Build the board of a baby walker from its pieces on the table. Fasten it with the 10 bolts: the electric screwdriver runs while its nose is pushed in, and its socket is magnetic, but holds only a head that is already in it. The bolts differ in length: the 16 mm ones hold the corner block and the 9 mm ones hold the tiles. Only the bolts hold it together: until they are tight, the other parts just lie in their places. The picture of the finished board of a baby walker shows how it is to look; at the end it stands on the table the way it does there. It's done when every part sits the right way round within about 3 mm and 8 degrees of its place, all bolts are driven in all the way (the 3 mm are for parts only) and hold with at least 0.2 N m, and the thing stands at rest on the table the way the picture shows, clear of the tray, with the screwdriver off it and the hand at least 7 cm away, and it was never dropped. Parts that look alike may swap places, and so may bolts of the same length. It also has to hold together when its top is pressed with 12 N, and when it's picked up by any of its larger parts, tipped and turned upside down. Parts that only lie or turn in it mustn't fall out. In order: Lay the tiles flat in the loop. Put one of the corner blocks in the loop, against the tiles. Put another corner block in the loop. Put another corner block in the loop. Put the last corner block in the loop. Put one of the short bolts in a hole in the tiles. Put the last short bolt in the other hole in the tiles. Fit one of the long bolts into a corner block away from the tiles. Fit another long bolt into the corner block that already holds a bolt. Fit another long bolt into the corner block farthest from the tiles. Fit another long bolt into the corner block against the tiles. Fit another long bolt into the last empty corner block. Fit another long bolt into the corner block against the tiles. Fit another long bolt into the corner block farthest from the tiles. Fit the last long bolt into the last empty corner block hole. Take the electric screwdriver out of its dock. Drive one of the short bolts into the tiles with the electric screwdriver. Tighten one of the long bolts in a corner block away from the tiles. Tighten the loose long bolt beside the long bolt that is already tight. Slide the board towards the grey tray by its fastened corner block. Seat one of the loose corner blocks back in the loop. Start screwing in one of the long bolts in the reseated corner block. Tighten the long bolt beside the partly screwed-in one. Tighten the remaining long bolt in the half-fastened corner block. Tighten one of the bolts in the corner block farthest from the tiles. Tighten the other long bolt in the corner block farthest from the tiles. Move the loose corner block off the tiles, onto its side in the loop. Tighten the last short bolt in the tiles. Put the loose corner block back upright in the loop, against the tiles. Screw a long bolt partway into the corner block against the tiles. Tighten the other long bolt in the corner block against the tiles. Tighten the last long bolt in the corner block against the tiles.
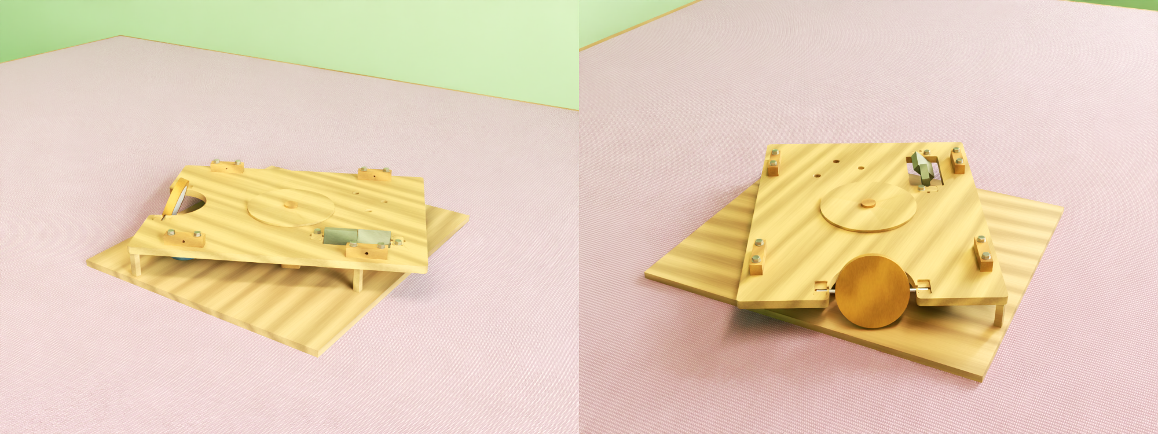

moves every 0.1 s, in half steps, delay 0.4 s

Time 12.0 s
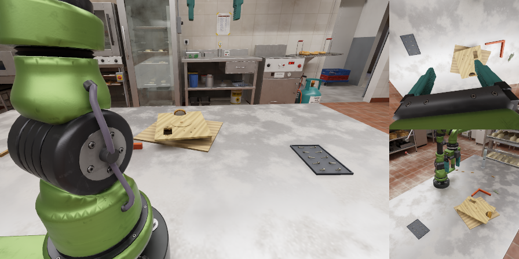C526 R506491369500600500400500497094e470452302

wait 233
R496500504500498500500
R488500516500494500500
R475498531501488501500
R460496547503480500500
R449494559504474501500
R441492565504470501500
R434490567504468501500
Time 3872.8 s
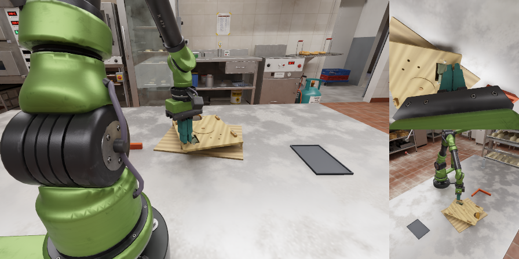C526 R487570368501600500415501448006e466456319

R496500499500578500500
R497500500499578501500
R496500502499578501500
R496500502500578500500
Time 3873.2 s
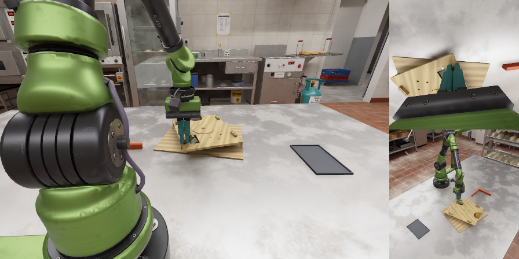C526 R486570368501600500400501502006e463457320

R497500503500578500500
R497500503500576500500
R499500504500576500500
R499502504500578500500
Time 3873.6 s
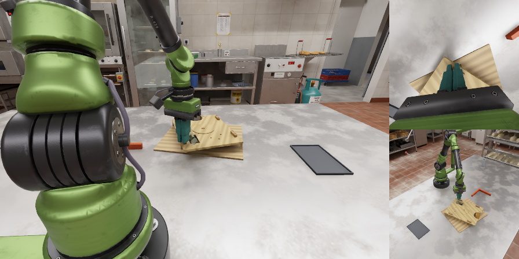C526 R486570368500600500413500550006e460457321

R500502503500578500500
R500500503501572499500
R500502503500556500500
R501502501500538500515e482506508
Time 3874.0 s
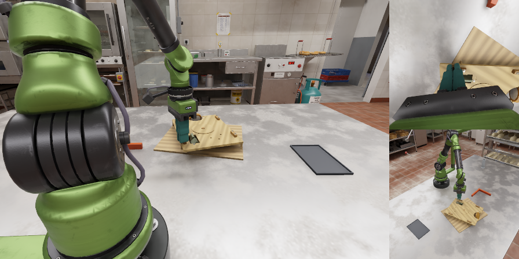C526 R485570369500600500461500592006e456458322

R500500500500520500506
hold
hold
hold
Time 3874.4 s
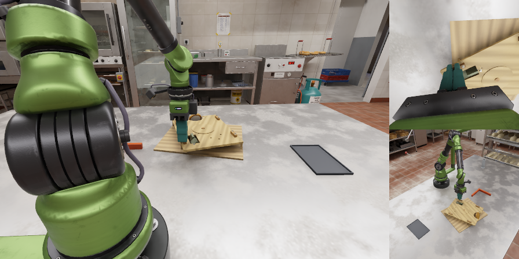C526 R485570370500600500511500599006e453459324

hold
R500500500500492500500
R500500500500478500500
R499500499500460500500
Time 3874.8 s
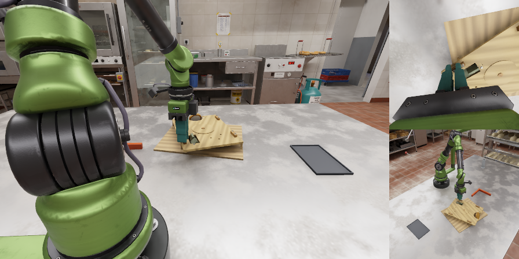C526 R485570370500600500520500598012e451460324

R500500497500442500500
R501500496500428500500
R503500497500424500500
R503500497500422500500
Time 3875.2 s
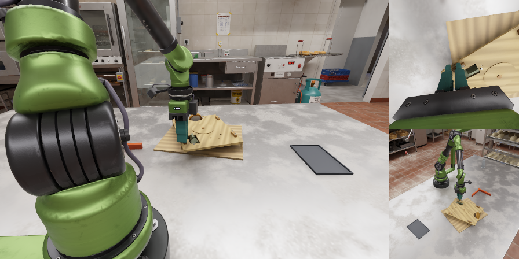C526 R485570370500600500512500599012e452459324

R503500494500422500500
R503500494500422500500
R504500498500424500500
R503500500500424500500
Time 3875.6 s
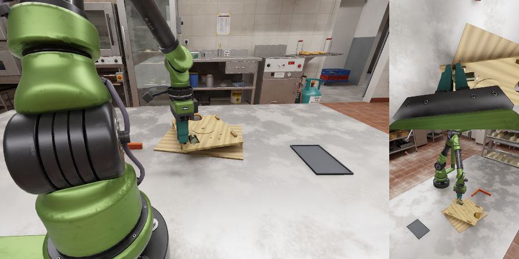C526 R485571369500600500464500593012e456458323

R503498500500422500500
R503500500500422500500
R503500500499422499500
R503500500499422499500
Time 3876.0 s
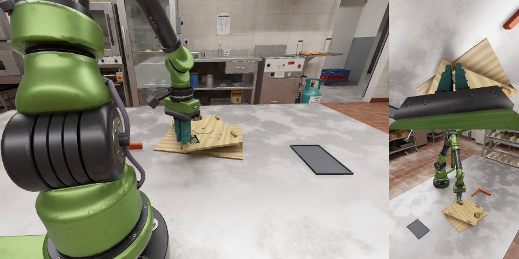C526 R486571368500600500419500559012e460457321

R503500500500424500500
R504500501500424500500
R504500501500422500500
R504500501500422500500
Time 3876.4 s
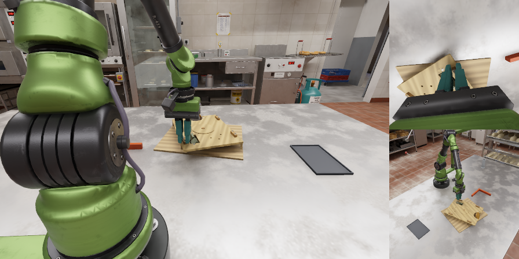C526 R486571368501600500400501506012e463457320

R503502503500422500500
R503502503500422500500
R502500504499422501500
R502498504500422500500
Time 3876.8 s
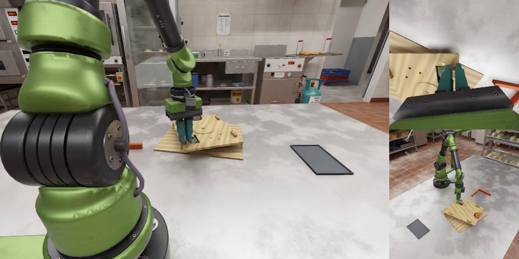C526 R487571368501600500410501457012e466456319

R500498503500424500500
R500498503500424500500
R500500503500422500500
R500500503500422500500
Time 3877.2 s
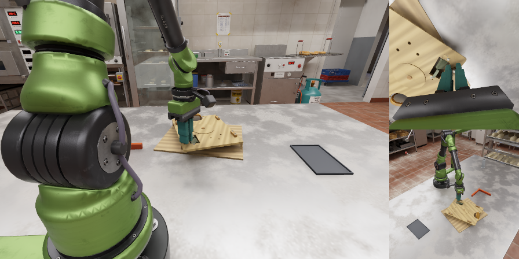C526 R488571369500600500454500411012e469456319

R499500504500422500500
R499500504500428500500
R499502501500444500500e500502503
R499502501500462500500
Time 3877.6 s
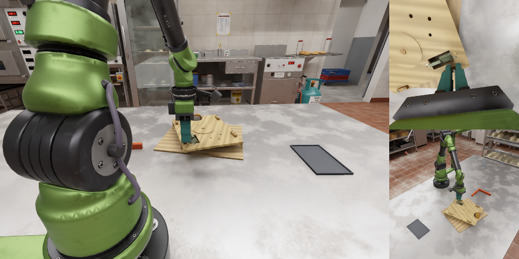C526 R488570369500600500509500400012e471456319

R499502501500482500500
R500500500
R500500500500500500500
hold
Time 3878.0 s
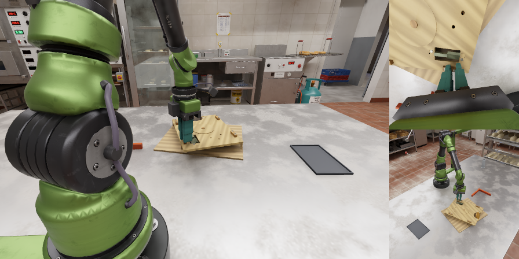C526 R488571370500600500557500418012e473457319

hold
hold
hold
hold
hold
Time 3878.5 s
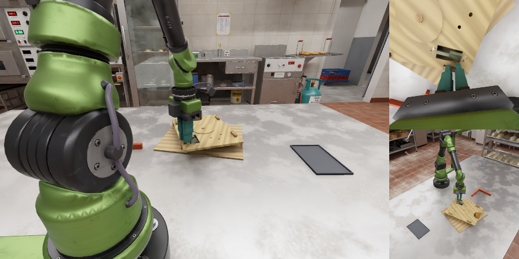C526 R487571370500600500563500422012e473457319

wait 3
R500500500500500500497
R500500500500500500508
hold
hold
R500500500500500500497
R500500500500500500497
hold
hold
R500500500500500500508
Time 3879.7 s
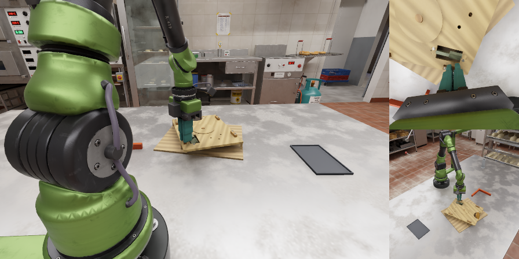C526 R487571370500600500563500422009e473457319

R500500500500500500497
R500500500500500500497
hold
hold
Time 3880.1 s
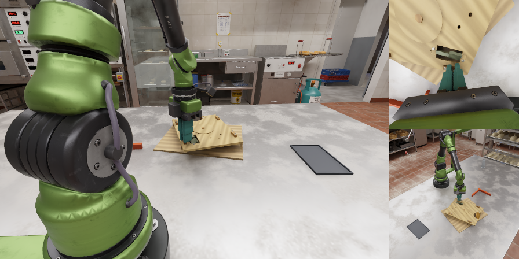C526 R487571370500600500563500422006e473457319

hold
hold
hold
hold
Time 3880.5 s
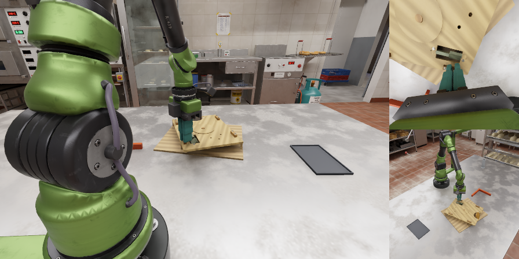C526 R487571370500600500563500422006e473457319

hold
hold
R500498503
hold
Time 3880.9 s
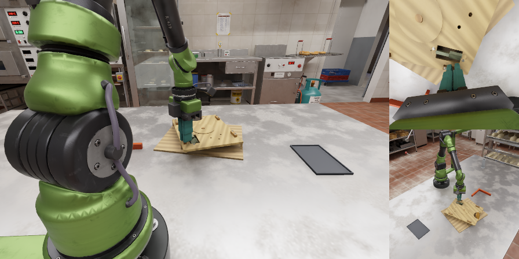C526 R487571370500600500563500422006e473457319

hold
R501498501500512500500
R503496500500528500500
R501498499501548499500
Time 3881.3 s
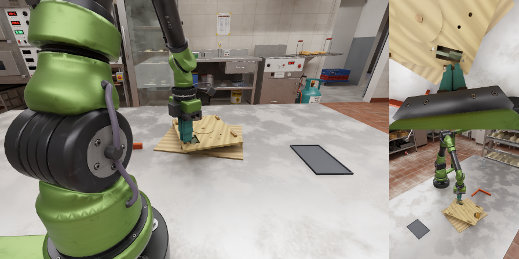C526 R487571370500600500563500422006e473457319

R503500497501564499500
R501500496500574500500
R501498496500578500500
R501498496500578500500
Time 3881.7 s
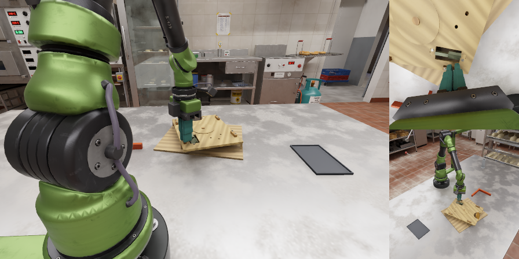C526 R487571370500600499555500417006e472457319

R501498496500578500500
R498498496500578500500
R498498496500578500500
R498498496500578500500
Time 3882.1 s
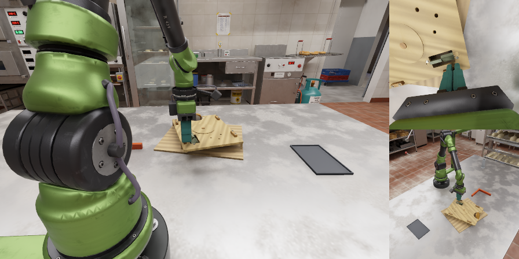C526 R488571370500600500507500400006e470457319

R497498497500576500500
R497500497500576500500
R496500496499578501500
R496498499499578501500
